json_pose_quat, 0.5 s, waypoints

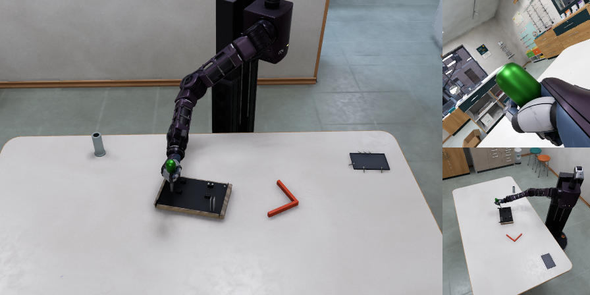R 127 -783 207, 90 -40 -17, -41 -91 2, 0, tips 30 54 86, 17 31 58, 5 29 58, -8 26 54, -18 25 52. Base. Camera 819 -1646 1328, -39 64 -66, 85 53 1
{"arm": {"position": [0.127, -0.783, 0.207], "rotation": [0.140, 0.750, -0.154, 0.627], "gripper": 0.000, "thumb": [0.030, 0.054, 0.086], "index": [0.017, 0.031, 0.058], "middle": [0.005, 0.029, 0.058], "ring": [-0.008, 0.026, 0.054], "little": [-0.018, 0.025, 0.052]}, "base": [0.000, 0.000, 0.000]}

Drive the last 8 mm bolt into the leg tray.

{"arm": {"position": [0.106, -0.819, 0.178], "rotation": [0.167, 0.763, -0.177, 0.598], "thumb": [0.029, 0.055, 0.085], "index": [0.017, 0.040, 0.046], "middle": [0.004, 0.040, 0.049], "ring": [-0.009, 0.036, 0.047], "little": [-0.017, 0.034, 0.040]}}
